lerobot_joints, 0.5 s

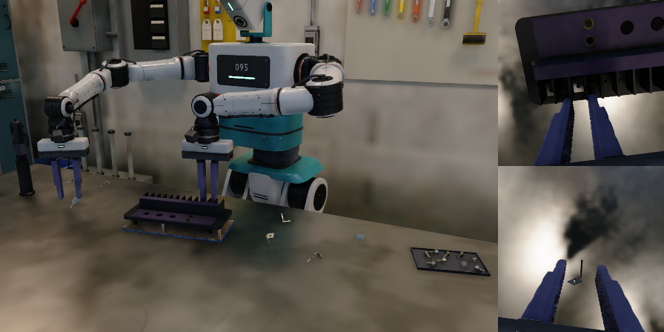R joints 88 36 -104 60 -84 77 -20, 590 -310 42, 0 0 -100, 68 -73 0, 40. L joints 85 28 -95 104 -96 84 98, 422 86 61, 0 0 -100, 37 -93 0, 19. Torso joints 315. Base. Camera 1260 807 495, -78 -55 -29, -57 82 0
{"right_j1.pos": 88.3, "right_j2.pos": 35.9, "right_j3.pos": -103.6, "right_j4.pos": 59.6, "right_j5.pos": -83.8, "right_j6.pos": 76.7, "right_j7.pos": -19.5, "right_grip.pos": 31, "left_j1.pos": 84.8, "left_j2.pos": 28.4, "left_j3.pos": -94.7, "left_j4.pos": 104.0, "left_j5.pos": -96.2, "left_j6.pos": 84.0, "left_j7.pos": 97.8, "left_grip.pos": 15, "t1.pos": 315.5, "forward.pos": 0.0, "left.pos": 0.0, "turn_left.pos": 0.0}

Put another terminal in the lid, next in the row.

{"right_j1.pos": 87.1, "right_j2.pos": 36.7, "right_j3.pos": -103.4, "right_j4.pos": 57.3, "right_j5.pos": -83.7, "right_j6.pos": 76.0, "right_j7.pos": -22.6, "right_grip.pos": 9, "left_j1.pos": 84.8, "left_j2.pos": 28.4, "left_j3.pos": -94.7, "left_j4.pos": 104.0, "left_j5.pos": -96.2, "left_j6.pos": 84.0, "left_j7.pos": 97.8, "left_grip.pos": 15, "t1.pos": 315.5, "forward.pos": -0.2, "left.pos": 0.0, "turn_left.pos": 0.0}
